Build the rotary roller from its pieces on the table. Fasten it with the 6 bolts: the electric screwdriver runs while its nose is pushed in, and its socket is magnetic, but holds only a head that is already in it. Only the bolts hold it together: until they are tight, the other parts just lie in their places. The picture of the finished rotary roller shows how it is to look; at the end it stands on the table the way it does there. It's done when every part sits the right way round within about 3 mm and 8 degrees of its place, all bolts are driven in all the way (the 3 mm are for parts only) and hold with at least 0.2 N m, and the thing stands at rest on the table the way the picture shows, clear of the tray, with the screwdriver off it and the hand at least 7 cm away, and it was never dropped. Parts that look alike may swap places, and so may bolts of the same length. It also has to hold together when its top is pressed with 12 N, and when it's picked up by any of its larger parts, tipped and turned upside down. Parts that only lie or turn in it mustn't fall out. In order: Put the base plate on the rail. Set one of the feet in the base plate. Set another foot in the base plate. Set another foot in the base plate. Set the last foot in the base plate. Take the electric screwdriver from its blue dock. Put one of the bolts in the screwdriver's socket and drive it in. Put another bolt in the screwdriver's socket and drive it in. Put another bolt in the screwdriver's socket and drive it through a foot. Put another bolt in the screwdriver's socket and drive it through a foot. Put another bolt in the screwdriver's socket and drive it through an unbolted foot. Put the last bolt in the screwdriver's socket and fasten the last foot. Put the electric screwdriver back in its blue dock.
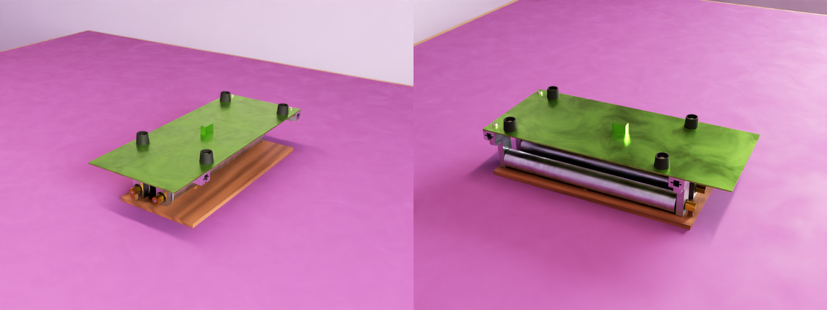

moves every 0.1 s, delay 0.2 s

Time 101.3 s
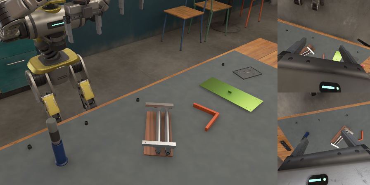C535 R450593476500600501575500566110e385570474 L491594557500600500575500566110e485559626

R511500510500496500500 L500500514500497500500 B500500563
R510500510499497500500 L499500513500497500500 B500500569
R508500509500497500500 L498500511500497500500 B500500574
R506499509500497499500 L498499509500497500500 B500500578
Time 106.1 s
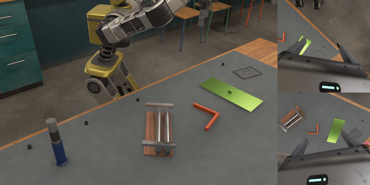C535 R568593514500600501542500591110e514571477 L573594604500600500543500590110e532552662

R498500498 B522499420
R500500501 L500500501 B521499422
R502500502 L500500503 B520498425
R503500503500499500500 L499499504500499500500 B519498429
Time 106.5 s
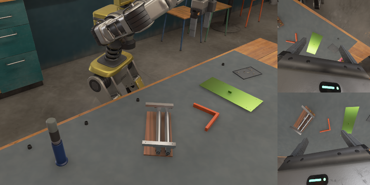C535 R557593486500600501564499576110e496571464 L586594572500600500565500576110e560551638

R505500503500498500500 L500500506500498500500 B517499435
R507500506500498500500 L501500509499498500500 B515500442
R509499508500497500500 L501500511499497500500 B513499450
R510500507500497500500 L502500512500497500500 B511499458
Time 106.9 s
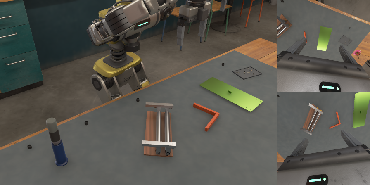C535 R545593467500600501578499562110e480571458 L590594545500600500579500562110e579552616

R511500506500497500500 L502500512500497500500 B509500466
R513500507499496500500 L503500514500496500500 B507500475
R516499509499495501500 L504500516500496500500 B504500486
R516500509500496500500 L504499516500496500500
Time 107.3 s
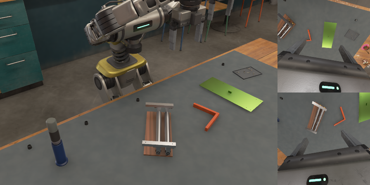C535 R539593458500600501584499555110e474570458 L591594533500600500584500554110e588554604

R514500509500496500500 L503500516500496500500
R510500507500497500500 L502500512500496500500
R506500503 L501500506
hold
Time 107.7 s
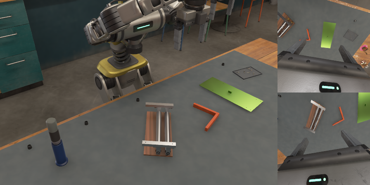C535 R543593460500600500581500558110e478570460 L593594536500600499582501558110e590556606

hold
hold
L500500500
R500500500
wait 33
L503501501500499500500
L509503504499498499500
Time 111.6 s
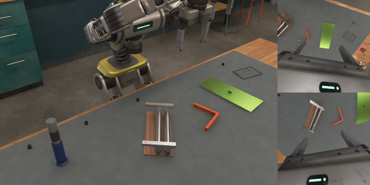C535 R545593460500600501581500559110e480570461 L593594538500600500581500559110e591557608

L517506508498496499500
L525509512497493498500
L532514515496491497500e506518519
L536519519496491497500
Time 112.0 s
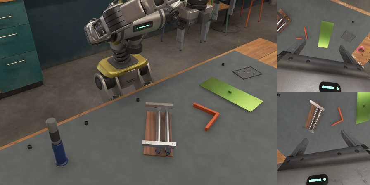C535 R545593460500600501581500559110e480570461 L598596540501600498578501563110e592559610

L539525522496490498500
L541533522496489498500e509536522
L541541521497490498500
L537547519497491498500e509545517
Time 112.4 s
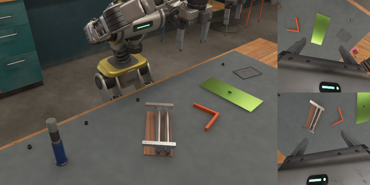C535 R545593460500600501581500559110e480569461 L614605548505600492568503573110e596570618

L532553514498493498500
L526558507499495498500
L519560499
L512560490499500498500e509552494
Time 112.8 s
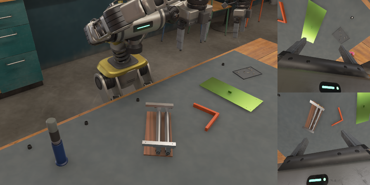C535 R545593461500600501581500559110e480570461 L629626554508599488559505581110e600589625

L505558481499503498500
L499554473499505497500
L494546466499507496500
L489540463499507496500
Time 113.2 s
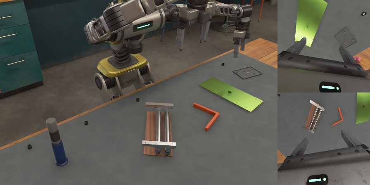C535 R545593461500600500581500559110e480569461 L633652549509599487560505580110e604612623

L487532462498508495500e504531474
L486525463498508495500
L486518467498508496500
L487513472498507496500
